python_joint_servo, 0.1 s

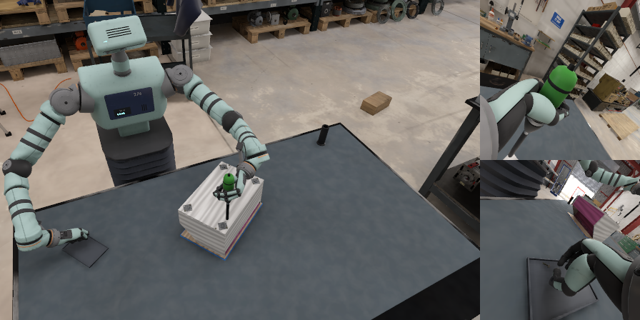R joints 34 54 -30 68 140 -101 -53, 440 -318 23, -20 17 -96, 6 98 16, 1, tips 15 29 90, 15 50 92, 6 36 62. L joints 69 40 -24 54 128 -62 44, 695 142 365, -9 -97 -22, -100 7 7, 0, tips 12 -34 103, 17 -39 104, 4 -37 101. Torso joints 246. Base. Camera 1314 -112 1151, -64 34 -69, 42 90 5
right.servo_j([0.588, 0.934, -0.524, 1.185, 2.449, -1.754, -0.917])
right.gripper.move(0.001)
right.move_thumb(0.015, 0.029, 0.090)
right.move_index(0.015, 0.050, 0.092)
right.move_middle(0.006, 0.036, 0.062)
left.servo_j([1.198, 0.694, -0.414, 0.942, 2.231, -1.091, 0.776])
left.gripper.move(0.000)
left.move_thumb(0.012, -0.034, 0.103)
left.move_index(0.017, -0.039, 0.104)
left.move_middle(0.004, -0.037, 0.101)
torso.move(0.246)
base.move(0.000, 0.000, 0.000)

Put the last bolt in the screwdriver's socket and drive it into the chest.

right.servo_j([0.559, 0.940, -0.518, 1.222, 2.435, -1.731, -0.919])
right.move_thumb(0.015, 0.029, 0.091)
right.move_middle(0.006, 0.036, 0.063)
left.servo_j([1.199, 0.696, -0.416, 0.946, 2.228, -1.090, 0.779])
left.move_thumb(0.018, -0.053, 0.095)
left.move_index(0.015, -0.020, 0.092)
left.move_middle(0.004, -0.036, 0.101)
